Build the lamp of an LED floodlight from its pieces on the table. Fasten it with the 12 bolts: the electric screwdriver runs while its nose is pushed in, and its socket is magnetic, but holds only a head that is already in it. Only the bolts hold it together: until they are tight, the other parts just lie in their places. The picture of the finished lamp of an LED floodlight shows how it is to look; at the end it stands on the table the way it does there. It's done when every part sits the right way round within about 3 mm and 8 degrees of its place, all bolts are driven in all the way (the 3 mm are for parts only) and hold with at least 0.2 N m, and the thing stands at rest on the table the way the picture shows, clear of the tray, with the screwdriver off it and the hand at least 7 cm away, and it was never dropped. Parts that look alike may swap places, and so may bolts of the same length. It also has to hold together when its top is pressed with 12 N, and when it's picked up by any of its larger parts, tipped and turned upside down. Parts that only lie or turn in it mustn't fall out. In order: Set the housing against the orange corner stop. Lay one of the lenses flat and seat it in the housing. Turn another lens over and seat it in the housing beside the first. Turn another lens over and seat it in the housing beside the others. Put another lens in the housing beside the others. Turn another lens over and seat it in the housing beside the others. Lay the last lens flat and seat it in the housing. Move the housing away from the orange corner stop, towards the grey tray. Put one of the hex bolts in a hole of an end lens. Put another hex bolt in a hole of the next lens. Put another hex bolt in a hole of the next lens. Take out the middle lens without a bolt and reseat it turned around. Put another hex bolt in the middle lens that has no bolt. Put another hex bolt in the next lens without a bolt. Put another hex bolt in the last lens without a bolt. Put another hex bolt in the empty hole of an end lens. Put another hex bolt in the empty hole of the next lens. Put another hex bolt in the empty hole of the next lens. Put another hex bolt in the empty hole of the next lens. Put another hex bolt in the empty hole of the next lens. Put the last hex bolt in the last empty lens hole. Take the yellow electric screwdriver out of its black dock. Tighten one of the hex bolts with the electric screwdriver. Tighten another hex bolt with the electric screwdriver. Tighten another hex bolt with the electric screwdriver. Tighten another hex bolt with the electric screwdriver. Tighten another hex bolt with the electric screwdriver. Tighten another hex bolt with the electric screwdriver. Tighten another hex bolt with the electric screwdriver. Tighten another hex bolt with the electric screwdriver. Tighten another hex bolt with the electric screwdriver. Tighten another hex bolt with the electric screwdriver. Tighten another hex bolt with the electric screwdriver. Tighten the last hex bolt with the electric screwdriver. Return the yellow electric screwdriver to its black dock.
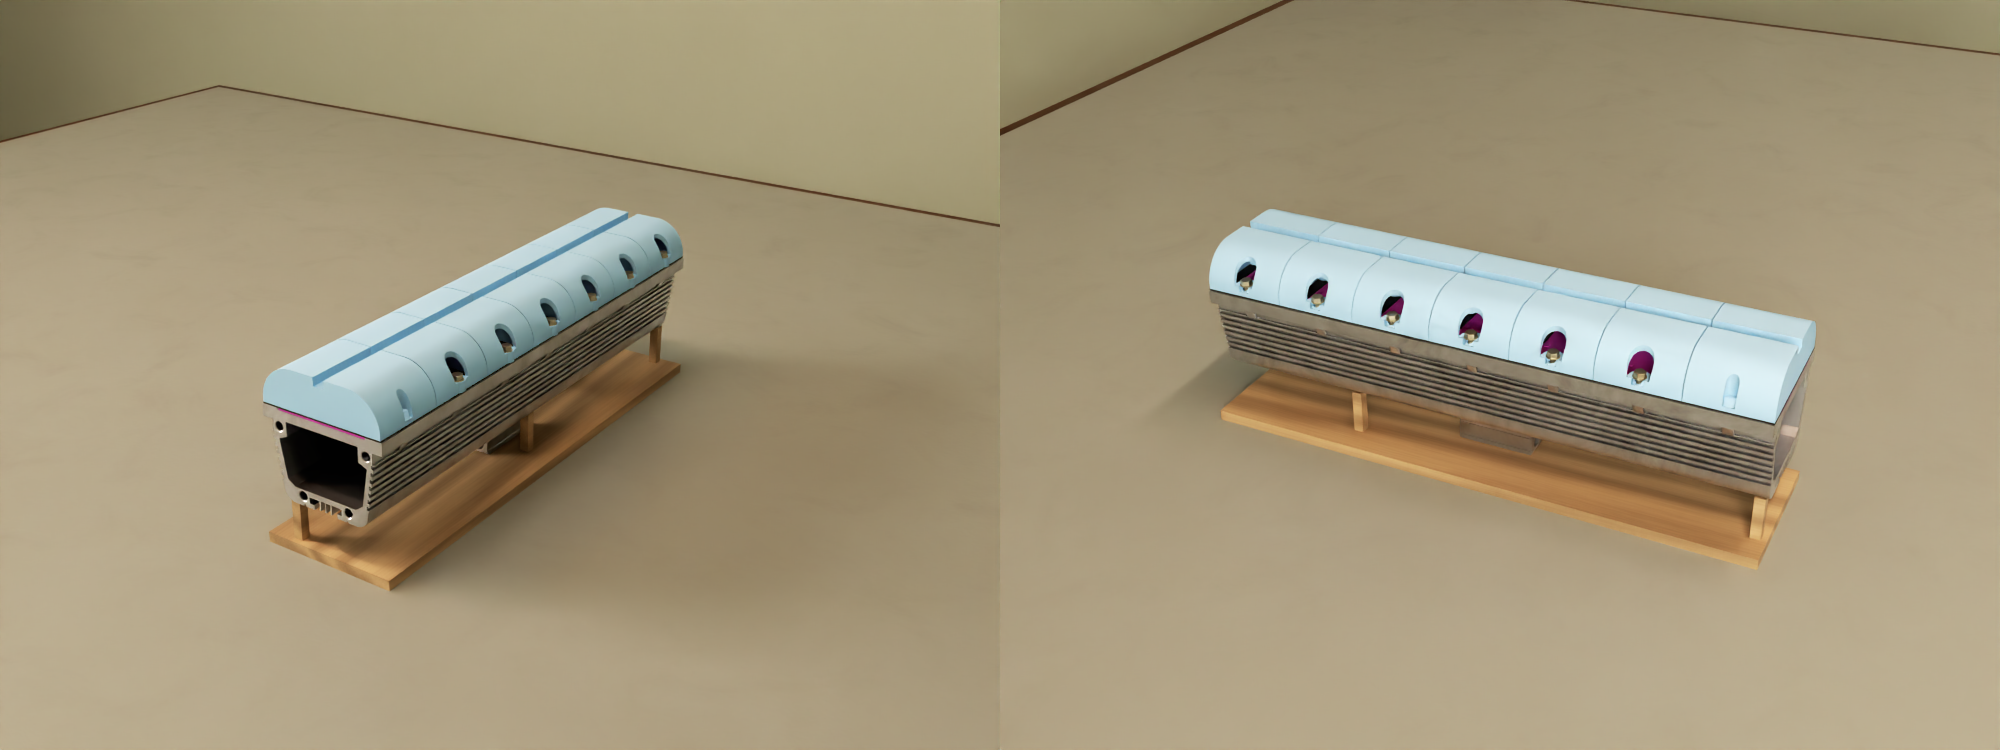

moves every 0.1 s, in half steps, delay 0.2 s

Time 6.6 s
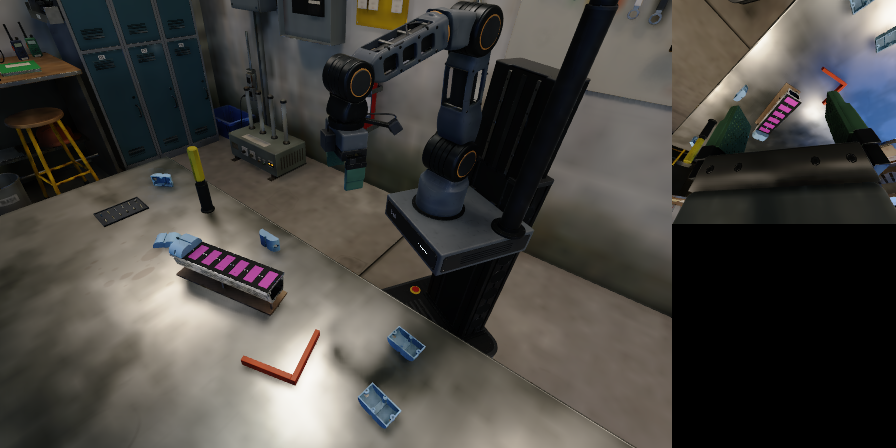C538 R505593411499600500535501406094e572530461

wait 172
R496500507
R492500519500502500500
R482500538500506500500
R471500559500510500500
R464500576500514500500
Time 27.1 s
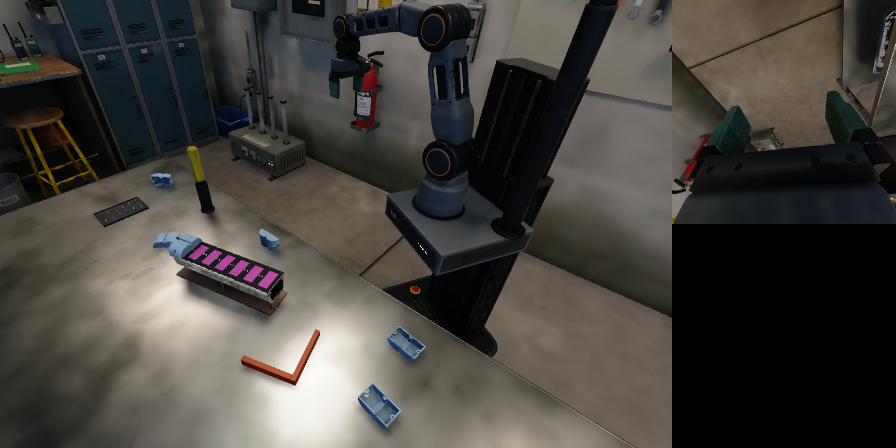C538 R513593552500600500422500438094e565533487

R567500558501524498500
R553500544501518498500
R533500527500512500500
R516500513
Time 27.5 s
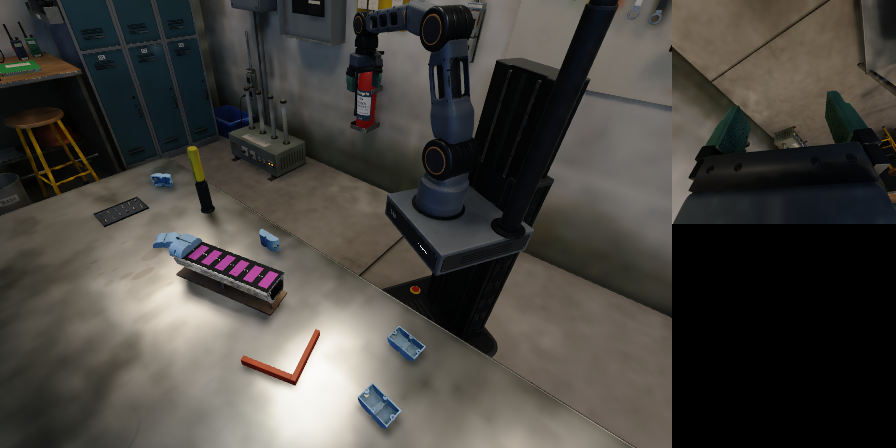C538 R528593566500600501412501453094e567534492

R506500506
hold
hold
hold
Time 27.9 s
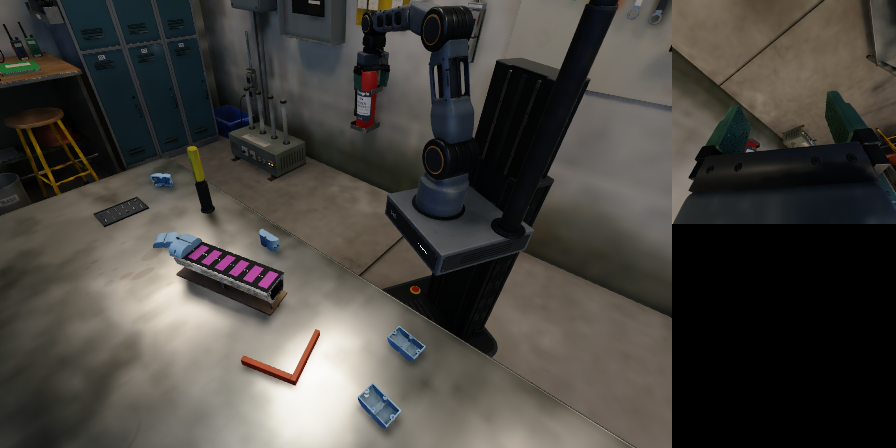C538 R532593569500600501410501457094e568534492

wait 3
E491501
E469503
E438507
E405511
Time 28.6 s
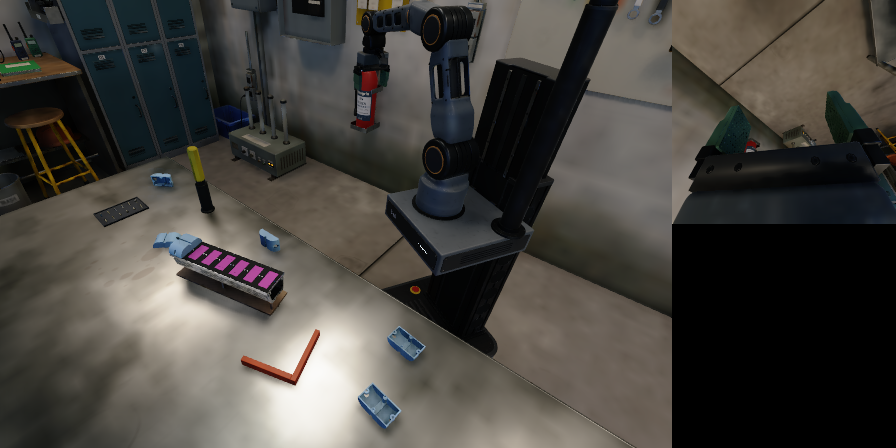C538 R532593568500600501410501456094e568534492

E379514
E364515
E360515
E370514
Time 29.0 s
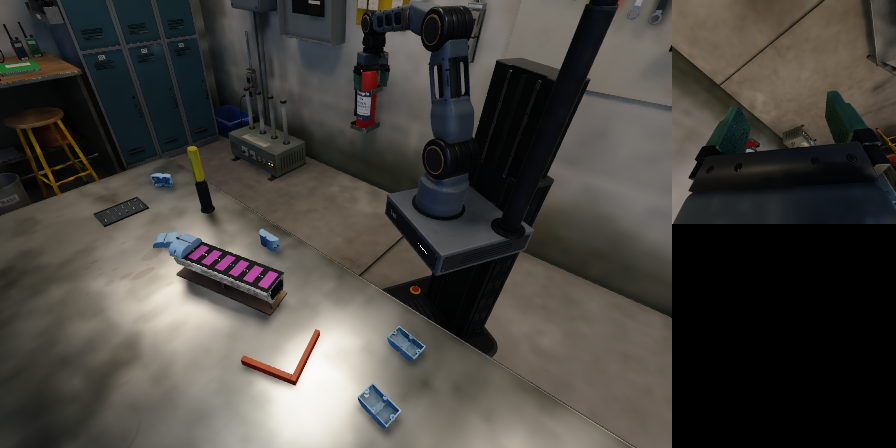C538 R532593568500600501410501456094e568534492

E391512
E423509
hold
hold
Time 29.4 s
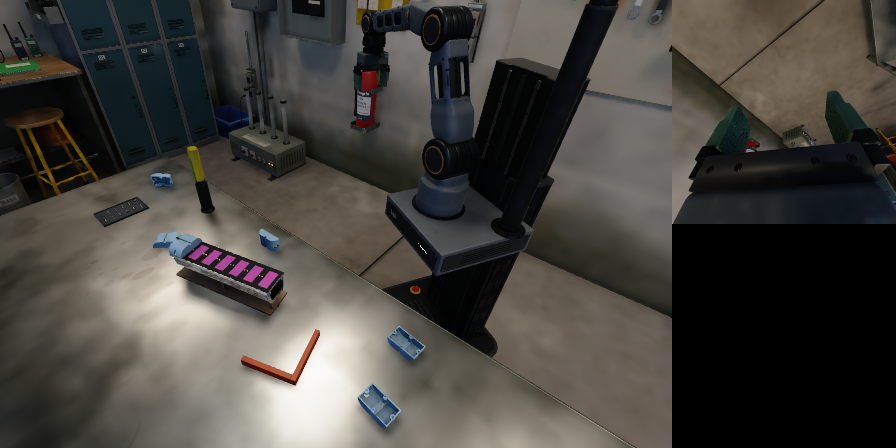C538 R532593568500600501410501456094e568534492

hold
hold
hold
hold
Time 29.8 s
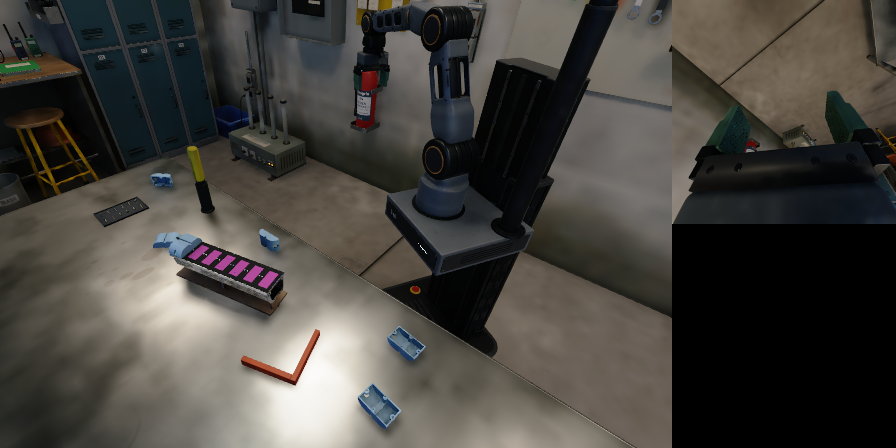C538 R532593568500600501410501456094e567534492

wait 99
B500500502
R496500498 B500500507
R490500492500498500500 B500500514
R482500488500494500500 B500500523
R478500485500494500500 B500500530
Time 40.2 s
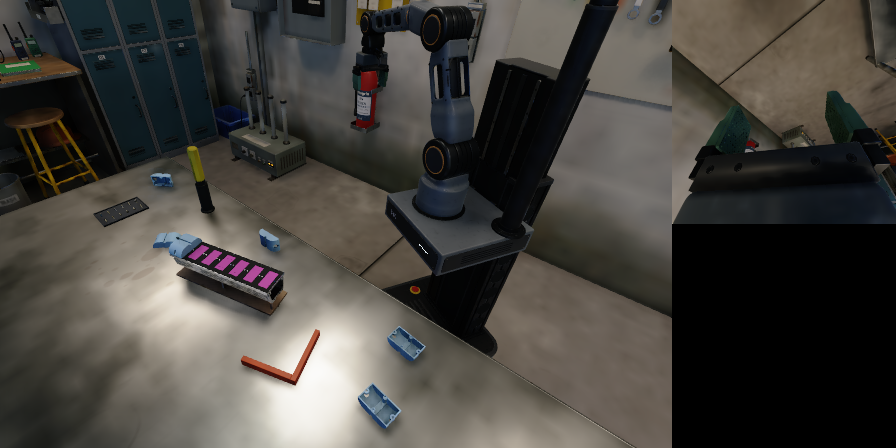C538 R529593567500600501411501454094e567534492

R479500485500494500500 B500500537
R481498483500494500500 B500500543
R481498483500494500500 B500500550
R485500483500494500500 B500500555
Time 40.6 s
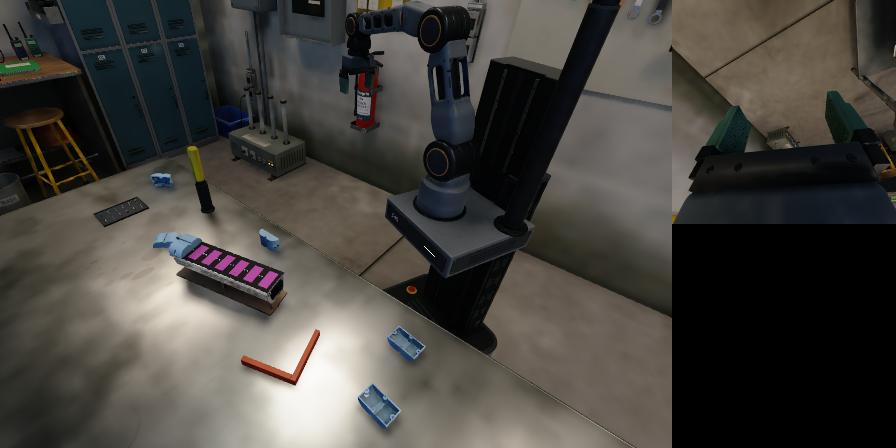C538 R515593555500600501419501441094e564534487

R485502483500494500500 B500500560
R488500486500494500500 B500500565
R488500485 B500500571
R489500484500496500500 B500500574
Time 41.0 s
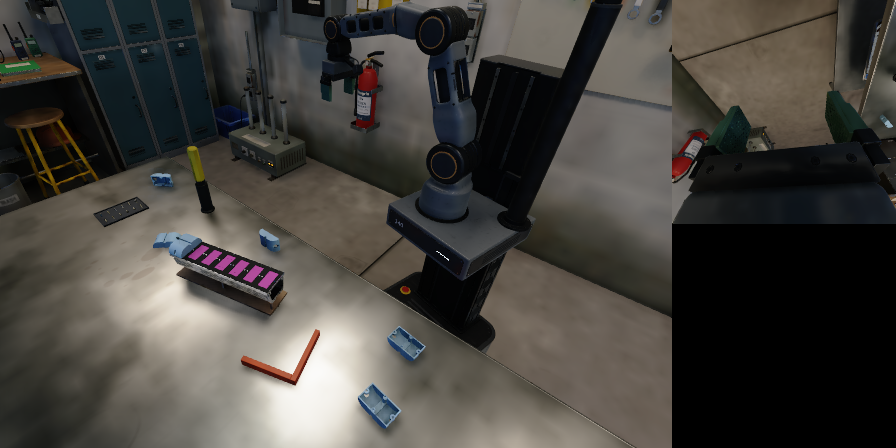C538 R498593535500600501435501424094e562534480

R493500487500496500500 B500500576
R496500489500496500500 B500500580
R497500488 B500500582
R497500490500498500500 B500500583
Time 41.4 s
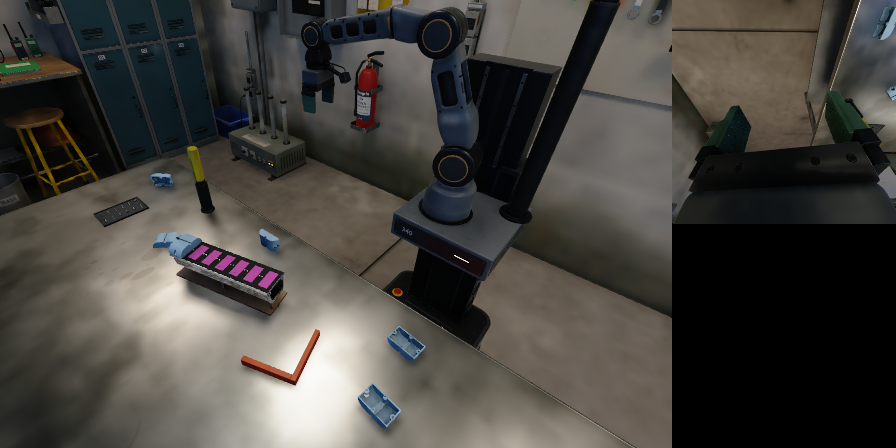C538 R485593508500600501457501410094e561534472

R498500494500498500500 B500500584
B500500583
B500500583
B500500580
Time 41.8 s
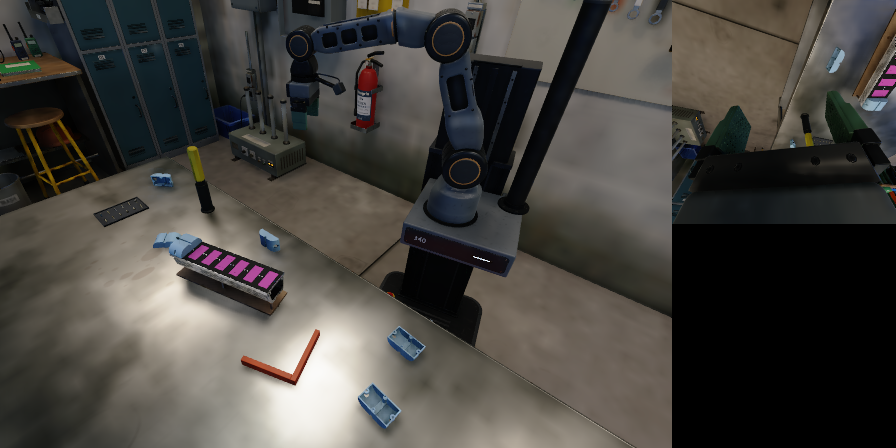C538 R479593478500600501482501402094e562534463

R501500504 B500500578
R500500506500502500500 B500500575
R498498510 B500500571
R497498512500504500500 B500500567
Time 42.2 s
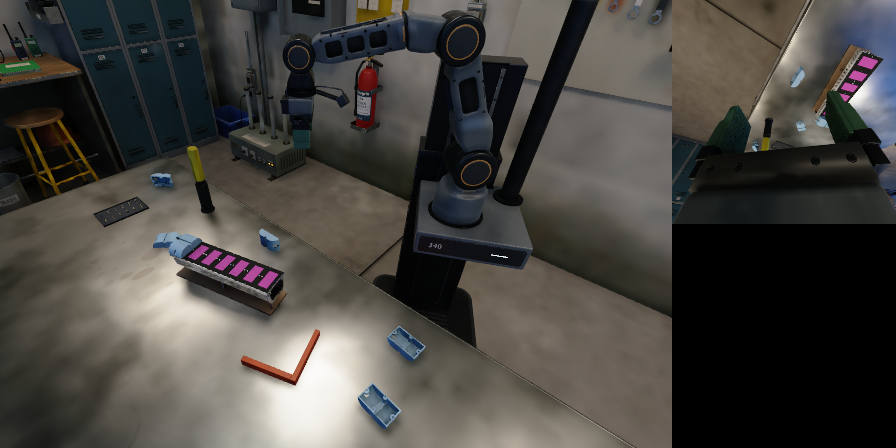C538 R481593452500600501505501400094e565534456

R497500514 B500500562
R497502517500504500500 B500500556
R495500518500504500500 B500500550
R494500518500504500500 B500500545
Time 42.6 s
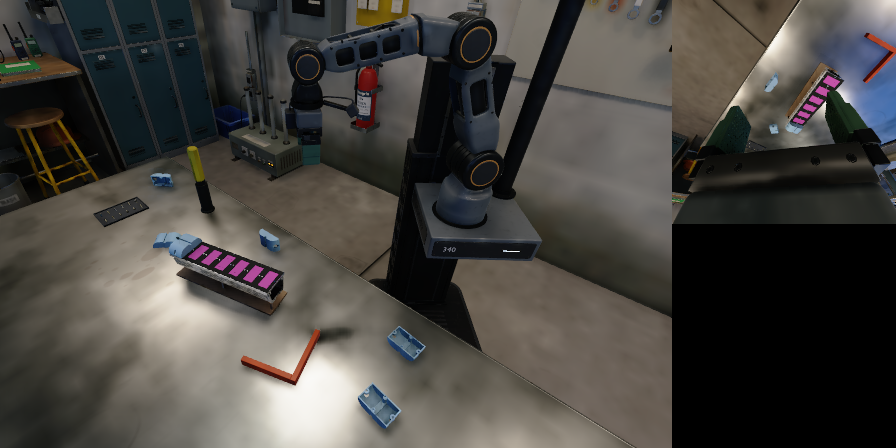C538 R486593433499600501522501402094e568534451

R492500519500506500500 B500500538
R490500521500506500500 B500500531
R490500523500506500500 B500500523
R489500523500506500500 B500500516
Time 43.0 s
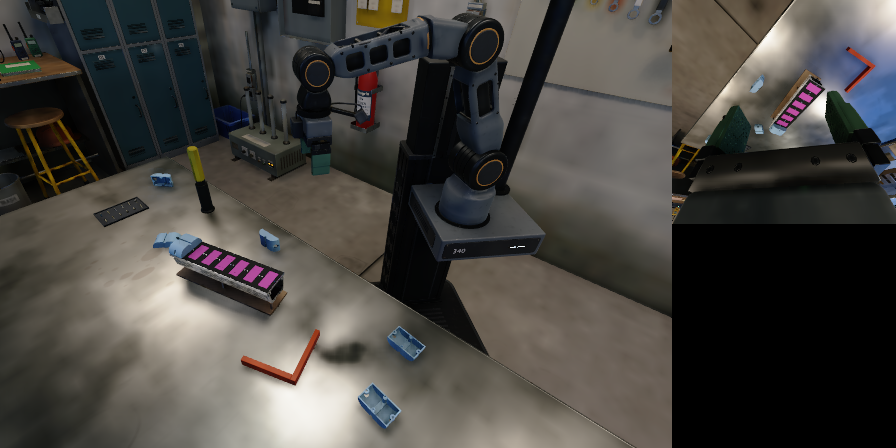C538 R489593425499600501530501405094e570534449

R489500523500506500500 B500500509
R490500521500506500500 B500500505
R493500516500506500500 B502500508
R501500501500502500500 B504500519
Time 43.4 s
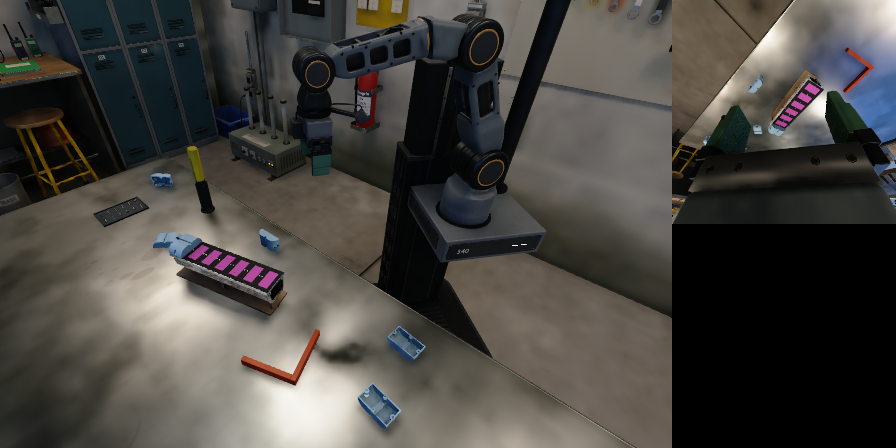C538 R489593426500600501529501404094e569534449

R507500482500496500500 B507500530
R514498471500492500500 B509500540
R517498468501490501500 B511501549
R518500469500490500500 B512501558
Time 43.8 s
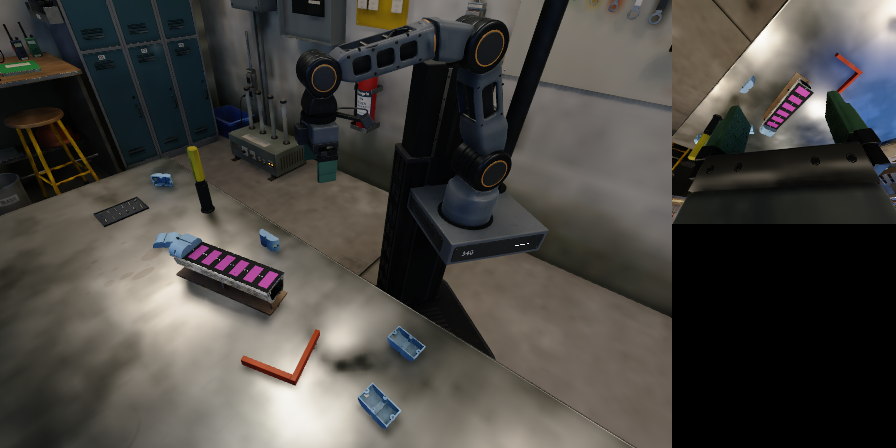C538 R495593413500600500538501407094e572534444

R518500474500492500500 B514501563
R515500480500494500500 B515501568
R515500483500494500500 B516501573
R514500488 B517501576
